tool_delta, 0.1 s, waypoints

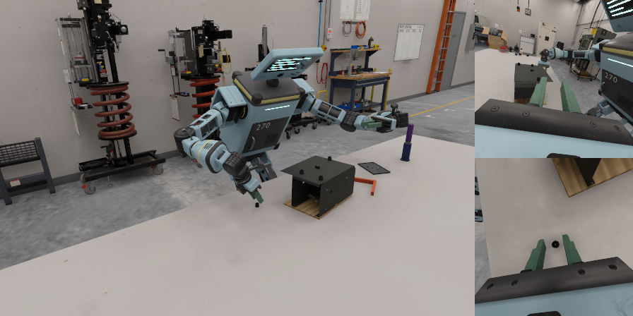R 62 584 1085, 42 87 27, 54 0 -84, 34. L 595 352 1339, -94 -1 -34, -34 0 94, 28. Base. Camera 624, -1 35 94, 100 4 0

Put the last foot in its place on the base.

R499500503 L500500500502500500500 B500500500
